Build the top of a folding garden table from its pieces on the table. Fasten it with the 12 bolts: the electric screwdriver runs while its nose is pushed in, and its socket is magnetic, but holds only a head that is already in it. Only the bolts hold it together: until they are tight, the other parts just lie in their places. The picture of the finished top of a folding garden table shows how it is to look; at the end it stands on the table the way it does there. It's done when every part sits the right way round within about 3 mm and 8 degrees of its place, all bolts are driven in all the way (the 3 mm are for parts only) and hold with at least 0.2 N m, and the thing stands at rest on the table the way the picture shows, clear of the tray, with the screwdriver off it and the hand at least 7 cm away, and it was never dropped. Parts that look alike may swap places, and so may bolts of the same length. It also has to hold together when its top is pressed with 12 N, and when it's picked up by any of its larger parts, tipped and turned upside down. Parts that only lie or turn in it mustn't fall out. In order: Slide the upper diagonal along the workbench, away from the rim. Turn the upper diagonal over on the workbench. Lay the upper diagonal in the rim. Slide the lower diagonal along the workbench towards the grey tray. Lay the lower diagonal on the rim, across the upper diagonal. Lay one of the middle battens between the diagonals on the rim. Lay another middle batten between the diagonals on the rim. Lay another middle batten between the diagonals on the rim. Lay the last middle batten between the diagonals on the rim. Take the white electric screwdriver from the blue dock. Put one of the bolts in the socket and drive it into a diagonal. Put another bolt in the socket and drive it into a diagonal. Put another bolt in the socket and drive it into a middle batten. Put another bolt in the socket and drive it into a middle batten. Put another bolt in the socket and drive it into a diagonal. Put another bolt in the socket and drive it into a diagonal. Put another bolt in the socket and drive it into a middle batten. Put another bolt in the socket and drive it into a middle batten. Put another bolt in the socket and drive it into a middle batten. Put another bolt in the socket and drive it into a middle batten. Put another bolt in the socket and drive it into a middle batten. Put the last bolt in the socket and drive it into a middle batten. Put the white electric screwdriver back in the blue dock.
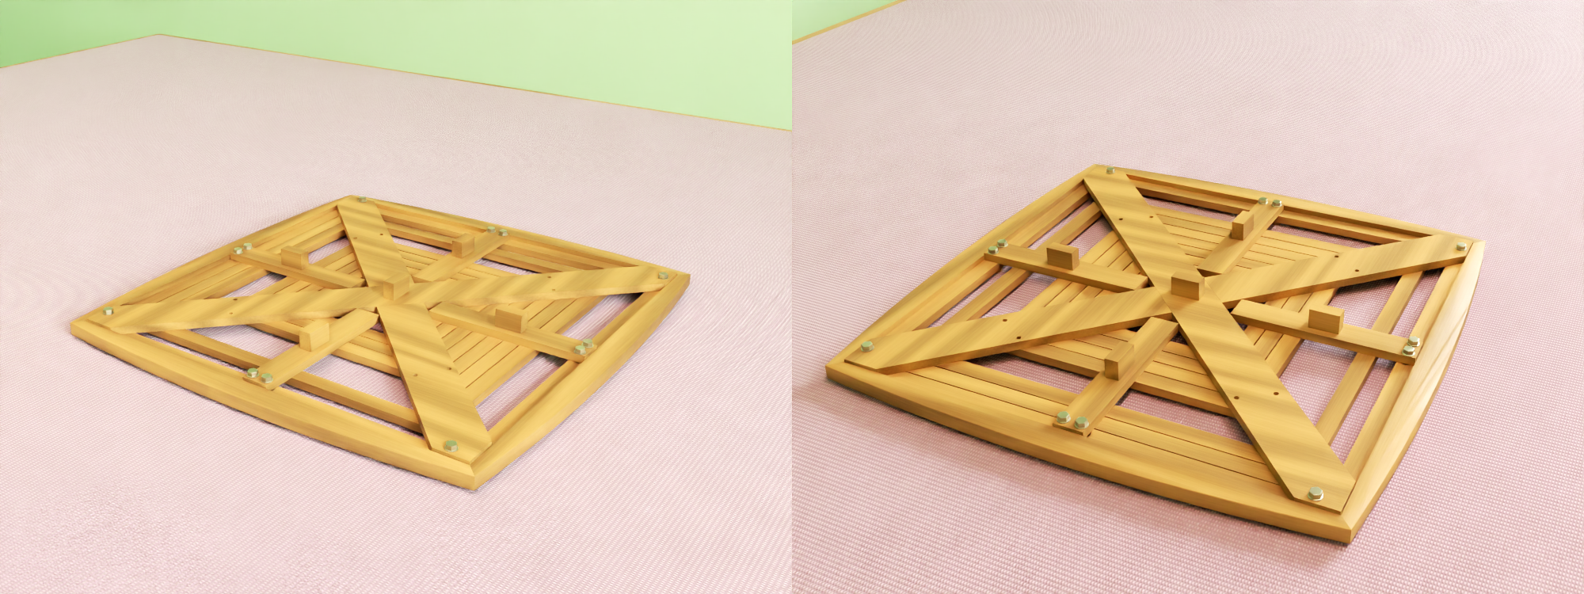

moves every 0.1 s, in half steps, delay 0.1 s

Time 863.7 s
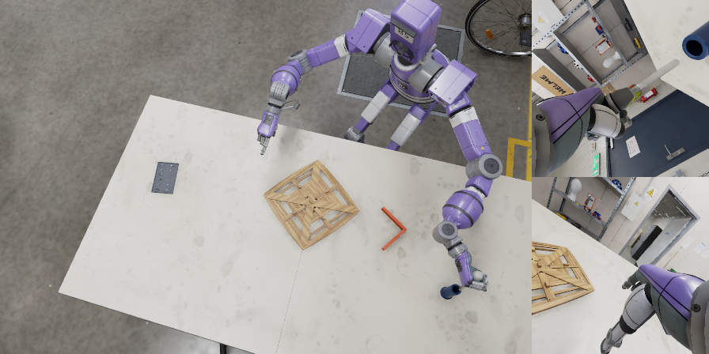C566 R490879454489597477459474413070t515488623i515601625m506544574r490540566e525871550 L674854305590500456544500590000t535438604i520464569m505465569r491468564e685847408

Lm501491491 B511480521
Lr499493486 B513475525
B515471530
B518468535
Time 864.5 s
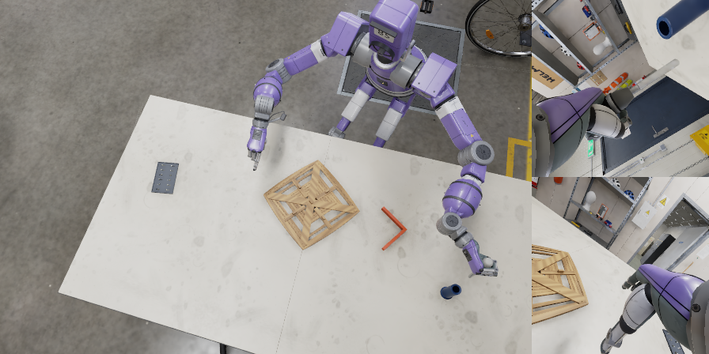C566 R479879435493597475475474407070t515488623i515601625m506544574r490540566e496871534 L687854320596500472528500596000t535438604i520464569m506465569r491468564e679847424

B520463540
B519465538
Lm499491491 B518466536
B517469533
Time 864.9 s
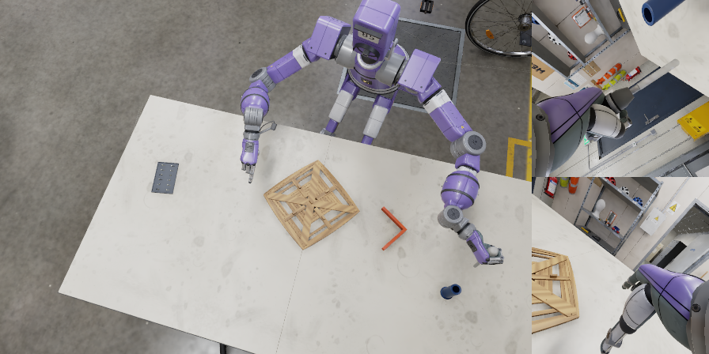C566 R474879423496597475484474405070t515488623i515601625m506544574r490540566e484871525 L692854329598500482518500598000t535438604i520464569m506465569r491468564e676847431

B514475528
B512479523
B509483518
B506488512
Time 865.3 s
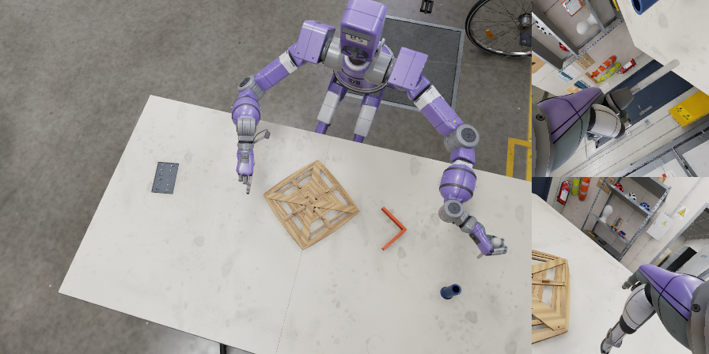C566 R471879412498597474493474404070t515488623i515601625m506544574r490540566e470871514 L697854338600500491509500600000t535438604i520464569m505465569r491468564e671847439

B503494507
Lm500491491 B501497503
B500495505
B501490509
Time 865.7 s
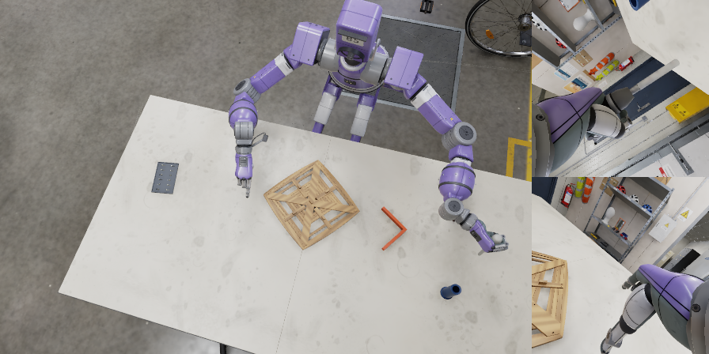C566 R471879410499597474494474404070t515488623i515601625m506544574r490540566e468871512 L698854340600500493507500600000t535438604i520464569m505465569r491468564e670847440

B502484515
B502480519
B503475524
B503471528
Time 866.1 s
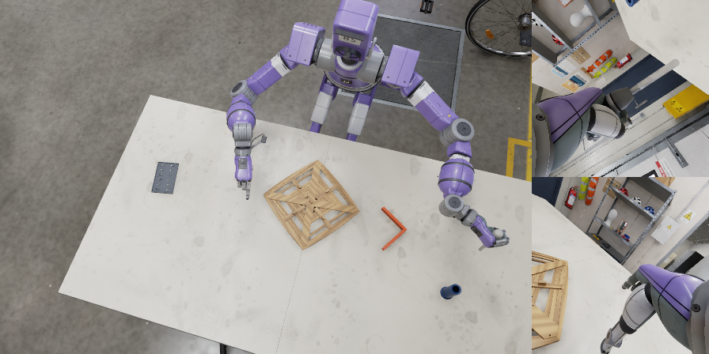C566 R470879407500597474499474403070t515488623i515601625m506544574r490540566e462871508 L700854348600500497503500600000t535438604i520464569m505465569r491468564e667847447

Li501489489m501491491 B504468530
B504465533
B505463535
B505462536
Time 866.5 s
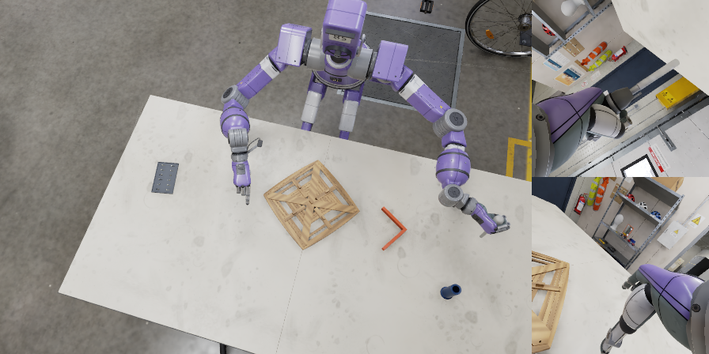C566 R469879401502597474508474404070t515488623i515601625m506544574r490540566e451871501 L703854363600500506494500600000t535438604i520464569m506465569r491468564e661847459

B505461537
B505461538
B505463536
Lm500491491 B504464535
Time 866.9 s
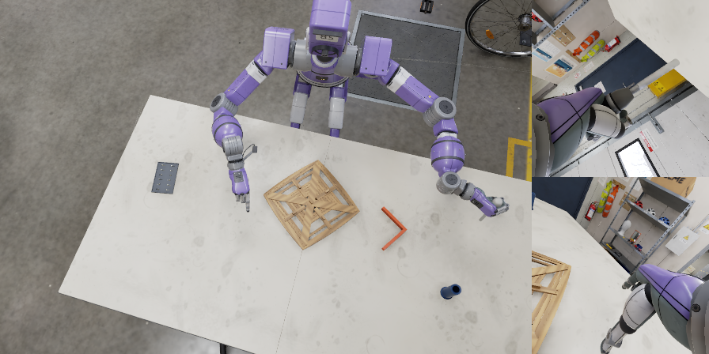C566 R468879393505597475518474405070t515488623i515601625m506544574r490540566e440871491 L705854381599500517483500599000t535438604i520464569m506465569r491468564e653847472

B504466533
Lr500492487 B504469530
B503473526
Lm499491491 B503477522
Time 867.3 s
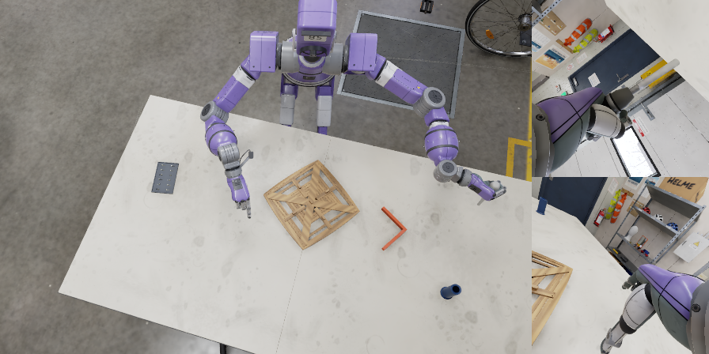C566 R468879387507597475527474407070t515488623i515601625m506544574r490540566e432871482 L706854396597500526474500597000t535438604i520464569m506465569r491468564e646847482

B502481518
B501486513
B501491509
Li501488490
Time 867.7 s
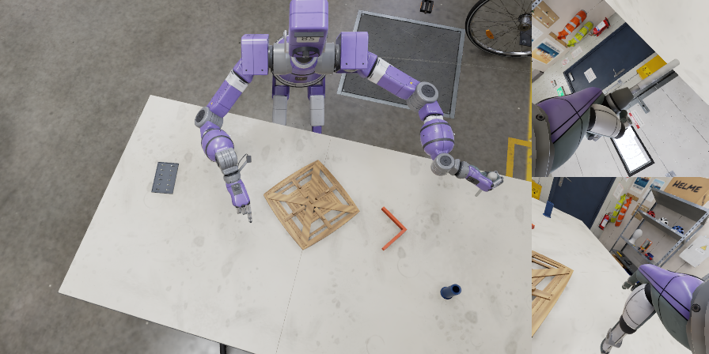C566 R468879383508597476531474408070t515488623i515601625m506544574r490540566e428871478 L705854404595500531469500595000t535438604i520464569m505465569r491468564e642847486

hold
hold
hold
hold
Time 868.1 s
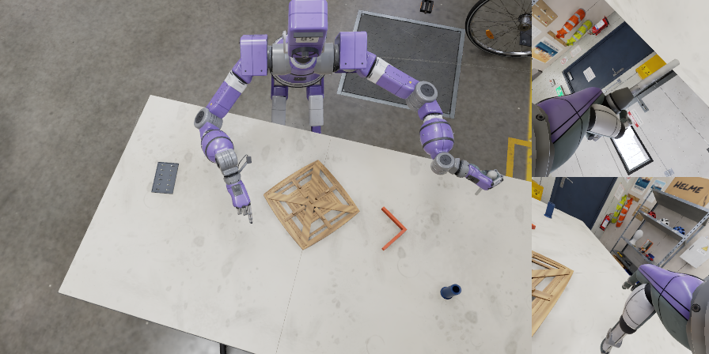C566 R469879383508597476531474409070t515488623i515601625m506544574r490540566e428871477 L706854405595500531469500595000t535438604i520464569m505465569r491468564e642847486

hold
Lm500490492r499492487
hold
hold
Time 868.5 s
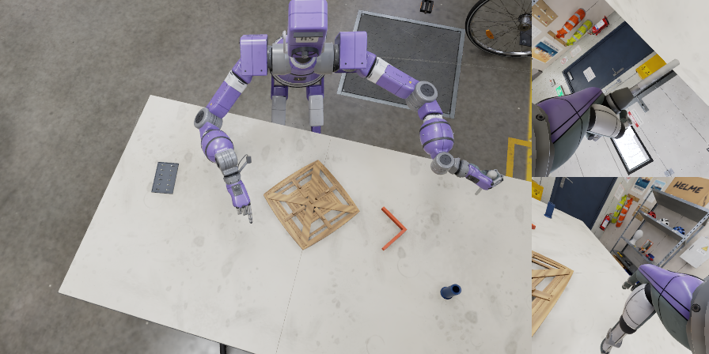C566 R469879383508597476531474409070t515488623i515601625m506544574r490540566e428871477 L705854405595500531469500595000t535438604i520464569m505465570r491467564e642847486

hold
Lm501491491
hold
hold
Lm500491490r499493486
hold
Lm500491490
hold
Li501489489
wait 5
Rt501501500i499500500
R491502505500502500500t500506501i500495500 L482498500497504501500
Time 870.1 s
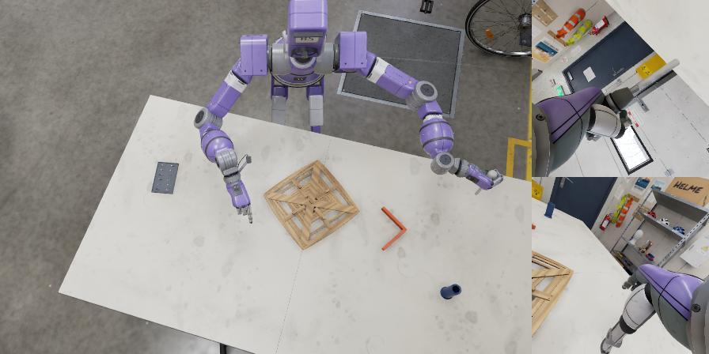C566 R469879383508597476531474409070t515488623i515601625m506544574r490540566e428871477 L705854405595500531469500595000t535438604i520464569m506465569r491468564e642847486

R481504513503506499500t500511501i500490500 L459498498495510502500m499491491
R465508523504512497500t500514500i500490498 L428498499492516503500
R454510531504516497500t500513495i500490491 L405496499489520504500
R443514535504518497500t500512489i501488483 L390496499487524505500
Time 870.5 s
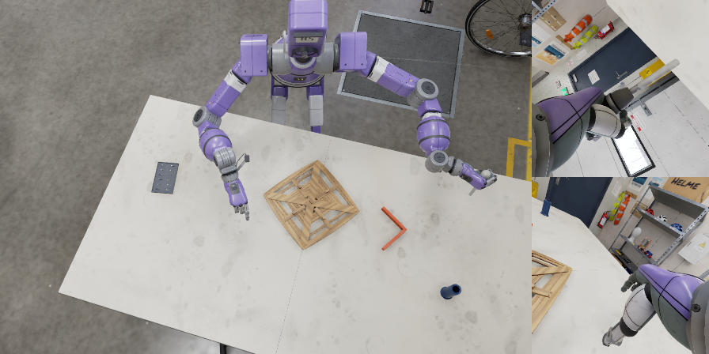C566 R464880386508597477526475407051t515501624i515590624m506544574r490540566e424871482 L695854404597502523477504597000t535438604i520464569m505465569r491468564e645847492

R438514537506520496500t500512484i501489485 L387494499487524505500m500491491
R435516540506522496500t501510487i501490491 L387494499487524505500
R435514540506522496500t501512492i501490497 L392494499487524505500r500492487e505496509
R435514540504522495500t501511497i501490499 L391496497488524507500
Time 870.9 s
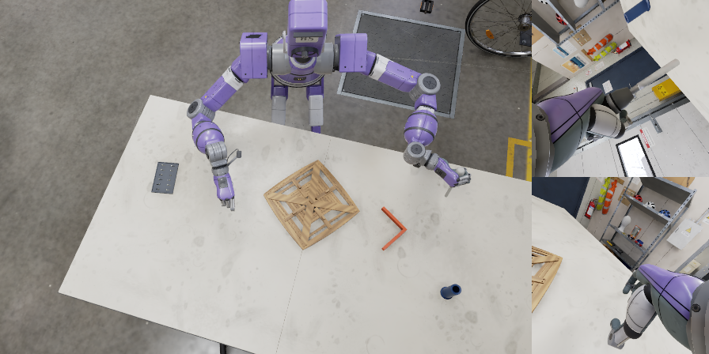C566 R451883394507597479511478403029t516516608i516575608m506544574r490540566e417871493 L672854403600506504495513599000t535438604i520464569m505465569r491468564e646846496

R437514539504522495500t501511499i501488500 L390498494488524507500i502488490
R440514538506522496500t501508500i501488500 L392500495488524507500
R439516540506522496500t501505500i501495500 L390502494488524507500
R438516541504522495500t501504500i501495500 L387500495489526510500
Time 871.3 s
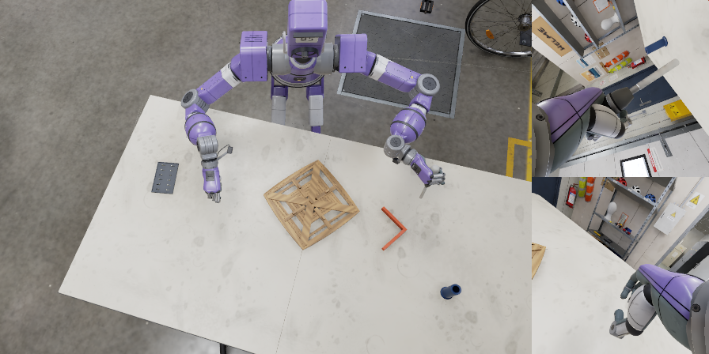C566 R438886402507598481495481402009t517528607i518561608m506544574r490540566e412868504 L650854402598510486512521597000t535438604i520464569m505465569r491468564e645849495

R436516541504522495500t500506500 L385498499489526510500m500491491e484518477
R436514542504522495500t500501500i500498500 L387496499489524508500
R434516546504522495500t500502498i501494497m500500498r500500499 L387498499491526509500
R436518545504522495500t501507495i502489494m500500497r500500497 L392498499490526511500
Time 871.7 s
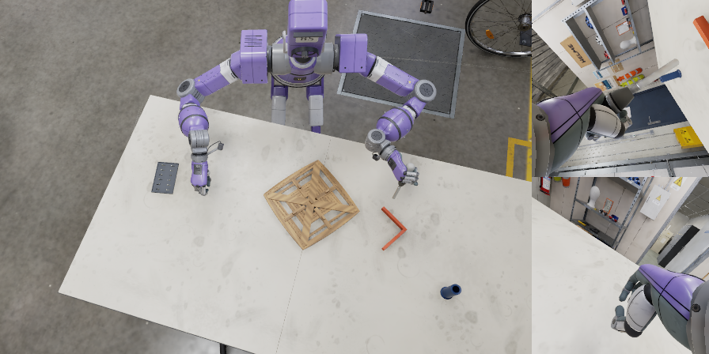C566 R425889412508598482478485404003t518533607i519558608m506544574r490540566e408865516 L626854401593514467528530591000t535438604i520464569m505465569r491468564e641854489

R436516542504522495500t502513493i503486492m500500497 L393496498490524511500r499492487e472526465
R435516540506522496500i501491495m500500497r500500497 L392496495492524512500
R433518539504522495500t499499502i498508504m500500502r500500503 L390498494492526512500
R435518540504522495500i498508504m500500503 L389498496492526512500i501489489
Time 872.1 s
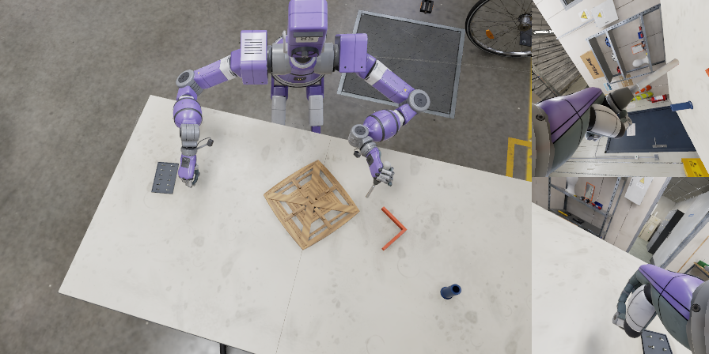C566 R411893420509598484463489408000t519539603i521550604m506544570r490540562e408866524 L603853400584518450541538583000t535438604i520464569m505465569r491468564e634860482

R436518541504522495500t499497503 L390498499494526513500e455528459
R436516541504522495500 L390498499494526513500
R436514541503522495500m500500501 L393498498494526513500
R436514541503520495500 L393500496496524513500e448524464
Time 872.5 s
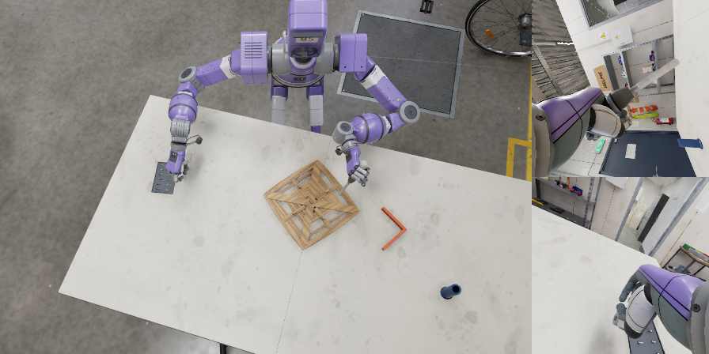C566 R399896428511598485450492414000t518536606i518557608m506544574r490540566e409869529 L582853399573522436551545573000t535438604i520464569m505465569r491468564e627865476

R435516544504522495500 L391500497496526513500m500491492
R433516543504522495500 L390496494496526513500
R434516542503522495500 L388498493498526514500e440518467
R438516537503522495500 L388496493498526514500
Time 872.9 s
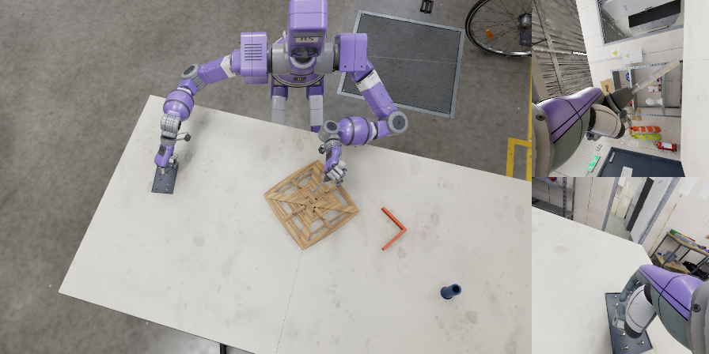C566 R384899438513598485436497424000t517536606i518558608m506544574r490540566e412871535 L556853397557526422559553560000t535438604i520464569m505465569r491468564e612871467

R443522535503520495500 L390498494498526514500
R458534527502514496500 L394498494498526513500e443508475
R478546514 L396498495500526513500
R493546506 L411496495501524512500
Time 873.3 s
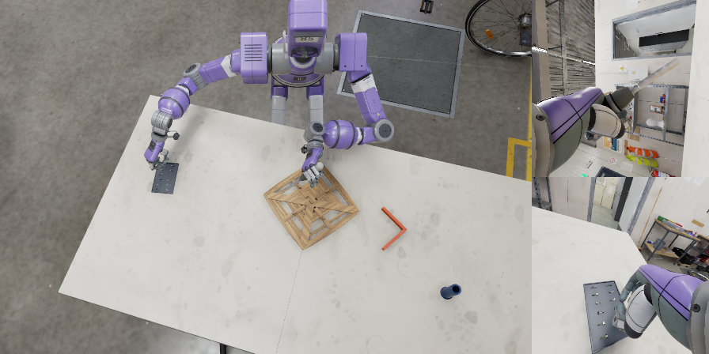C566 R374904444514598485427500431000t517536606i518558608m506544574r490540566e413872536 L535853395542528414563559550000t535438604i520464569m505465569r491468564e602873463

R499536502 L433498497500518509500
R500520500 L461498497499512506500r499492488
R500508500
R500502500500502500500
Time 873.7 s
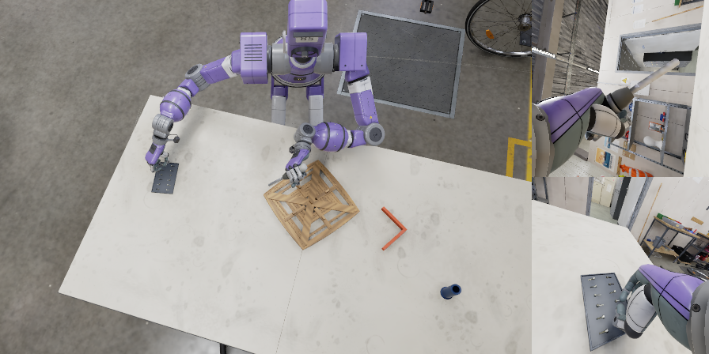C566 R373911444514598485427500432000t517536606i518558608m506544574r490540566e414875537 L520853394528530409566564541000t535438604i520464569m505465569r491468564e594874460

L502500501502500501500
hold
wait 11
L500498500502500501500
hold
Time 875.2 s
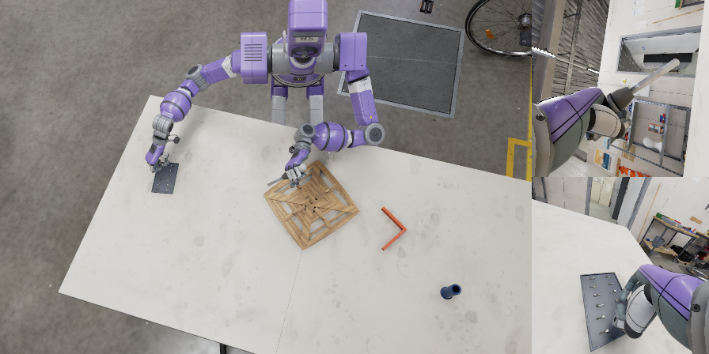C566 R373911444514598485426500432000t517536606i518558608m506544574r490540566e415875537 L520853394528530409566563541000t535438604i520464569m505465569r491468564e594874460

hold
hold
Lm501491491
hold
hold
hold
Li501489490
Lm500491492
hold
hold
Lm499491491
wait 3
Li501489489
Lr500492488
hold
hold
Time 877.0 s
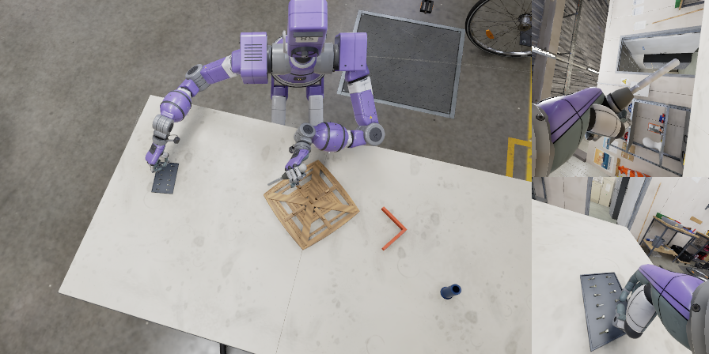C566 R373911444514598485426500432000t517536606i518558608m506544574r490540566e415875537 L520853394528531409565563541000t535438604i520464569m506465569r491468564e594874460

hold
hold
hold
hold
Lm501491492
hold
hold
hold
hold
Lm500491491r499492489
hold
hold
Lr499492488
hold
Lm499491491
hold
hold
hold
hold
hold
hold
Lm500491491
hold
hold
hold
hold
Lm501491491
hold
hold
hold
hold
hold
Lm500491491
hold
hold
hold
Lr500492487
hold
hold
Lm499491491
hold
Li502489489
hold
Lr499492488
hold
hold
Li501489489m500491492
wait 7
Lm501491491
hold
hold
hold
hold
hold
Lm500491491
hold
hold
hold
Lm499491492
R507506494500496500500t500499500i500501500
